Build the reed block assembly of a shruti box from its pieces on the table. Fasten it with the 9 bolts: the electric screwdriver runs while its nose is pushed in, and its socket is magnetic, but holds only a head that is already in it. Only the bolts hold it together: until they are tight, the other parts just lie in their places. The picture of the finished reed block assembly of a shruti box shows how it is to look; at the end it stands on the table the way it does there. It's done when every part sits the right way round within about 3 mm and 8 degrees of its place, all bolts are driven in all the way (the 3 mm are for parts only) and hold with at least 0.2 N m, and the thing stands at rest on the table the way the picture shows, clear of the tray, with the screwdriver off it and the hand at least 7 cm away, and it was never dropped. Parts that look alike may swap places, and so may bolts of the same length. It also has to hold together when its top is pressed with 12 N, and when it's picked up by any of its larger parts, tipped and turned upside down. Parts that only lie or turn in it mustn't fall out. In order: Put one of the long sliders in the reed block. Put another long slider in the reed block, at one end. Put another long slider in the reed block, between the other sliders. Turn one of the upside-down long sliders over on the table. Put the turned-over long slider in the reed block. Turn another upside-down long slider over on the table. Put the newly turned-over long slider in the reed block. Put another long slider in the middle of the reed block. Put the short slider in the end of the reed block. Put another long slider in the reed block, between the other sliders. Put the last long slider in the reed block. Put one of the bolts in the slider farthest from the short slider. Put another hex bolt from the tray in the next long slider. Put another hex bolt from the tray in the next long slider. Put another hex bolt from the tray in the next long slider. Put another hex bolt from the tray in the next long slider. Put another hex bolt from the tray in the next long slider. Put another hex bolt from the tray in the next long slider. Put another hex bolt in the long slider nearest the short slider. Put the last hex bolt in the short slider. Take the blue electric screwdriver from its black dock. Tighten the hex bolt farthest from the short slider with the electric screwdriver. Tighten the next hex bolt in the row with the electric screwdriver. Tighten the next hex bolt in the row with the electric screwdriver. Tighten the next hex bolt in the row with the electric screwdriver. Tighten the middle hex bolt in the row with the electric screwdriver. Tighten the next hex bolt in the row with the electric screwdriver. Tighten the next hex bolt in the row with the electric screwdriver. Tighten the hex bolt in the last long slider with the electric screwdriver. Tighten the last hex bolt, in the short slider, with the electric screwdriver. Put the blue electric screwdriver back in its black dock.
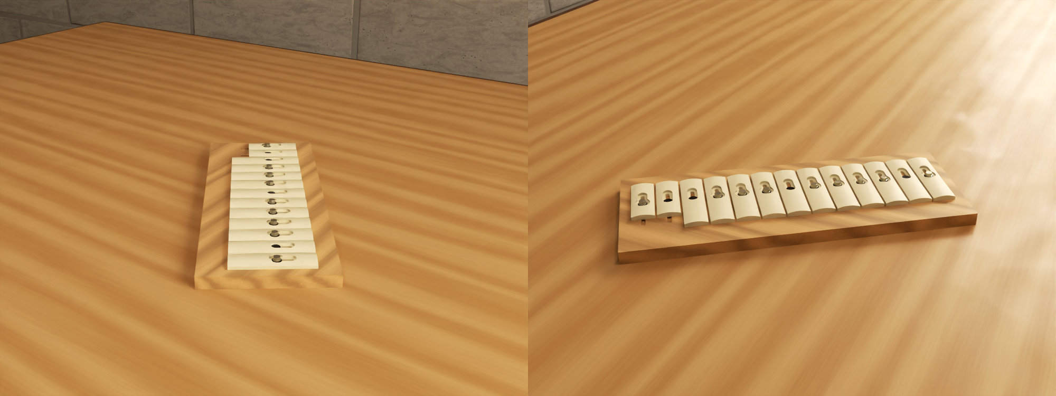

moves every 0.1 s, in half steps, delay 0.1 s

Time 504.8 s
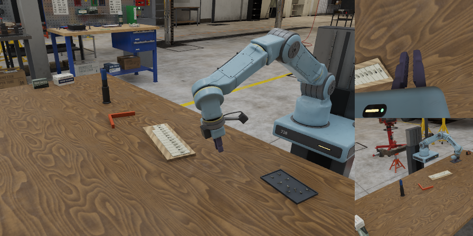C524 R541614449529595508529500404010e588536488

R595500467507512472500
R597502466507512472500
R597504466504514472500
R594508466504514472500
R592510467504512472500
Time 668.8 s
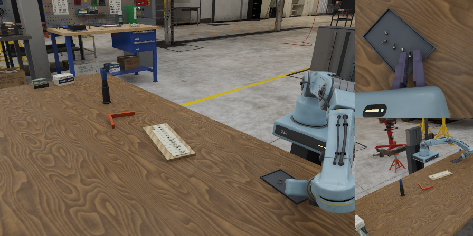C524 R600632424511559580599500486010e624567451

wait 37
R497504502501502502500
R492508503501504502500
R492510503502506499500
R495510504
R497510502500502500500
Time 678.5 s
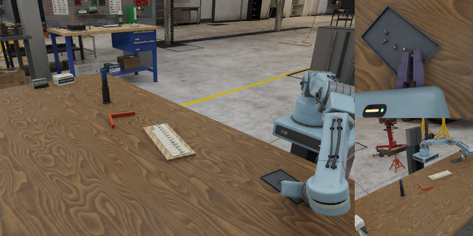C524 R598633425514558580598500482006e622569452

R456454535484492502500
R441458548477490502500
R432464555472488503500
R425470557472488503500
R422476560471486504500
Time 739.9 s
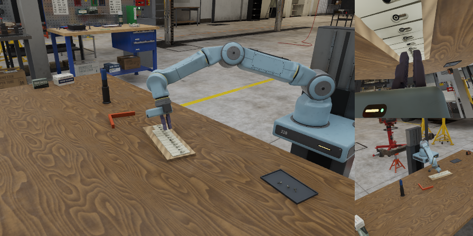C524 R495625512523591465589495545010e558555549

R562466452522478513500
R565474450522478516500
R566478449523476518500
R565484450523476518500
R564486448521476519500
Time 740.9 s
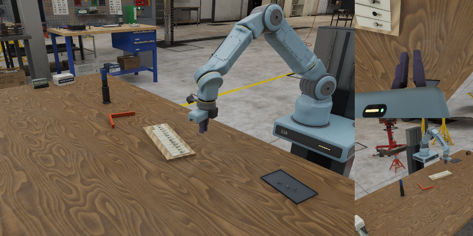C524 R529615485495600508564497577010e583518523

R564498448515478524500
R565498450515478524500
R565500447515476524500
R564504448513476525500
R564506445511478524500
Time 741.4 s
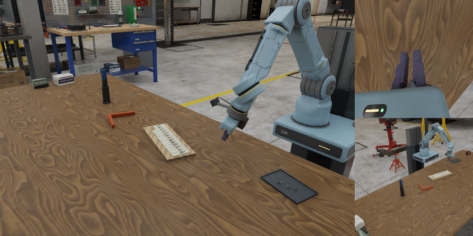C524 R547615471470594518546498589010e600510507

R562506447509478526500
R564508448510476527500
R564510448509476526500
R564514448507478527500
R564516448506478528500
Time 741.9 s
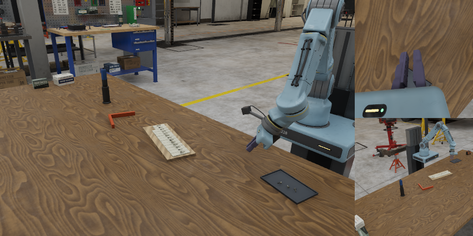C524 R564617457445582516526499597010e619509490

R565520447506476528500e581526435
R565528447503476528500
R562534449502478526500
R554538458501482522500
R542542466500486517500
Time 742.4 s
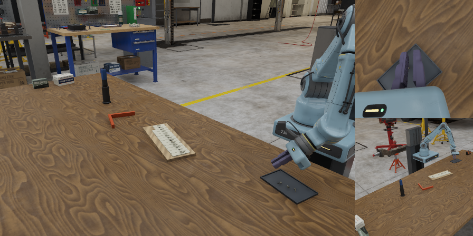C524 R582624443424565504505500600010e639517473

R525538479499490513500
R510528490
R503516498
hold
hold
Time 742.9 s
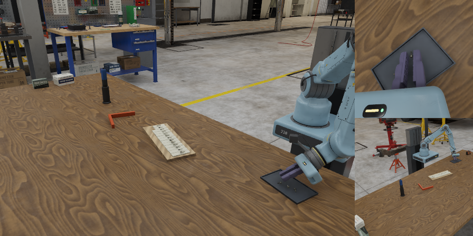C524 R586632439419559500499500600010e646526465

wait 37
R499502498
R498506497500496500500
R496510495501494502500
R498512497
R498510497498498501500
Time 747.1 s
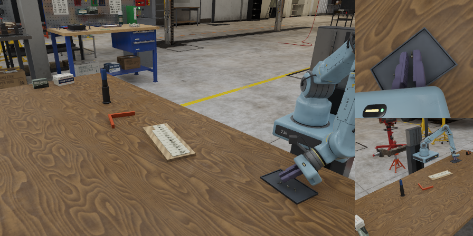C524 R586633439419559498497500600010e646527464

R499508498
R500508500500498500500
R500508500
R500506500
R500504500
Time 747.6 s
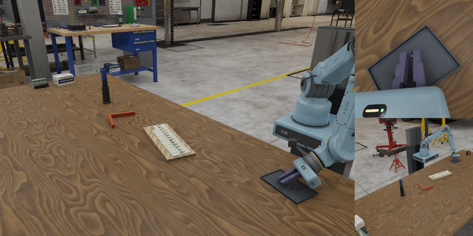C524 R586635438419558496496500600010e646529463

R500502500500500500495
hold
hold
hold
hold
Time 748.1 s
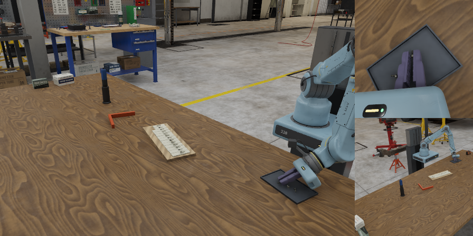C524 R586635438419558496496500600006e646529462

R500502500500500500497
hold
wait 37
R500500500
R500496500
R498488501
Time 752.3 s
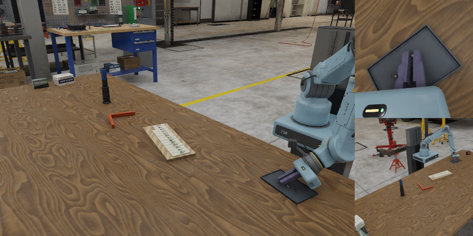C524 R586635438419558496496500600006e646529462

R497478502500502497500
R489470508501504494500
R474462522499510488500
R457456536500516483500
R443458547499520478500
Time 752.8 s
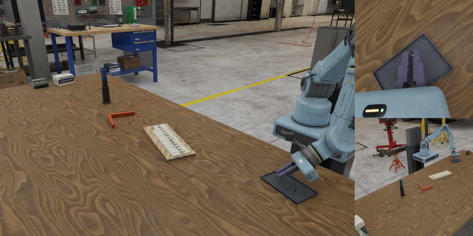C524 R583629441421562499499500600006e643523468

R435466553498522474500
R433474554497522472500
R433478554495524474500
R432482555493524473500
R432484555493524473500
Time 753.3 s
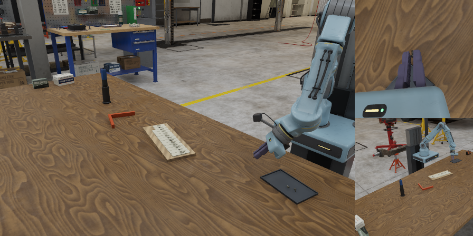C524 R566620454439578512520500598006e625512483

R434486556493522473500
R434490556491522474500
R433492557489524476500
R434494556489524476500
R434496556488524477500
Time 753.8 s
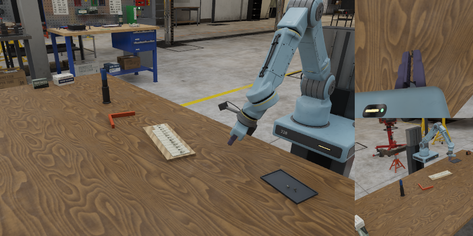C524 R547617470463591516541500591006e605510501

R434500556486522478500
R434500556485522476500
R433500557483524477500
R434502559485524479500
R435506557483522480500
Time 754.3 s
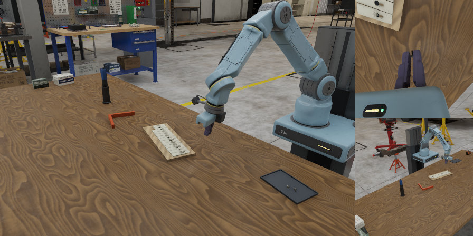C524 R529616485487599509560500580006e587515519

R435508557481522481500
R435508557481522481500
R434510556480524483500
R433514557480524483500
R434516556478524484500
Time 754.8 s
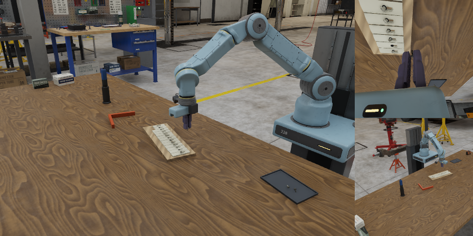C524 R511618500506600493576500565006e572527535

R434522556478522484500
R439526555478522487500
R444532549480520490500
R454534542483518490500
R467534529488512494500
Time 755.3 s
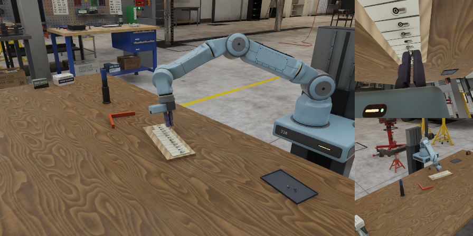C524 R494624515516594471588500548006e560548548

R482528516493506498500
R493520508
R498512501
hold
hold
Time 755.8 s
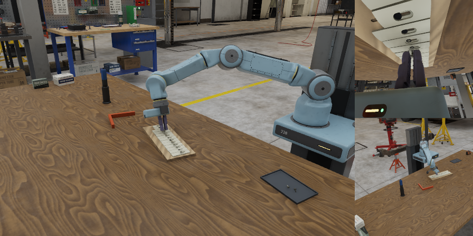C524 R489630520517592464591500542006e557559551

hold
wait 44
R499502498499502498500
R499504498
R500506500
R500504500498500501500
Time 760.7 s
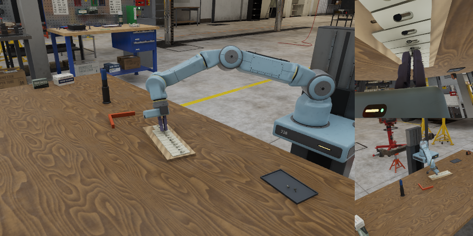C524 R489631519517592463591500542006e556559551

hold
hold
hold
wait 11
R502500499500500503500
R503500500500500507500
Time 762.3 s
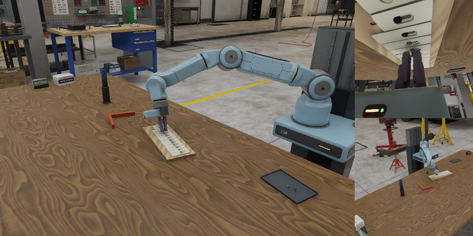C524 R489631519517591463591500542006e556559552

R501500502500500507500
R500500500
hold
hold
hold
hold
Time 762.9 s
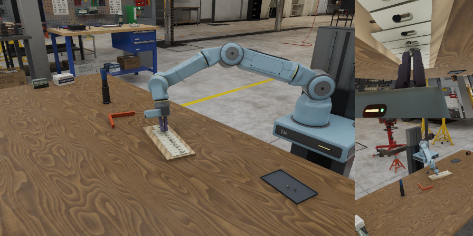C524 R489631519513592463591504542006e557556553

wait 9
R500500500503500500500
R500500500508500501500
R500500500507500500500
hold
R500500500
hold
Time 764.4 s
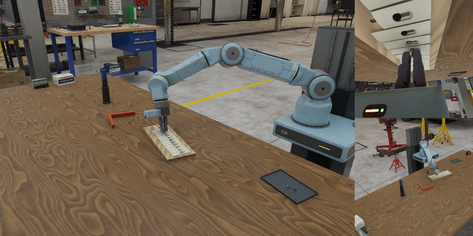C524 R489632519513593466591502542006e557556551

hold
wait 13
R500500500503500500500
hold
R500500500503500500500
hold
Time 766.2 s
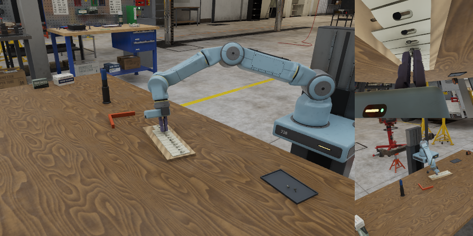C524 R489631519513594468591502542006e558556551

hold
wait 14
R500504500
R500506500
R500508500
R500506500
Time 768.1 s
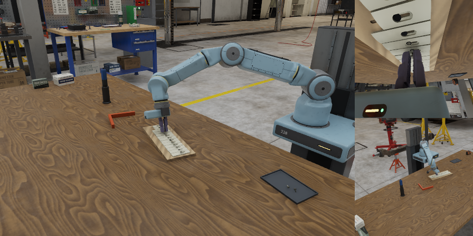C524 R489632519513594468591502542006e557556550

hold
hold
hold
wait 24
R500500500501500502500
R500500500505500504500
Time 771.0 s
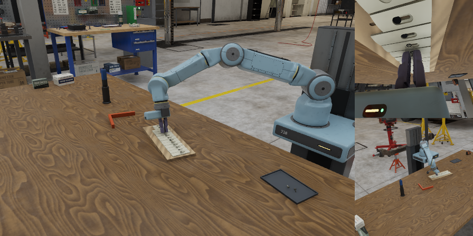C524 R489633519513594468591502542006e557556550

R500500500505500504500
hold
hold
hold
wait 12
R500500500500500500504
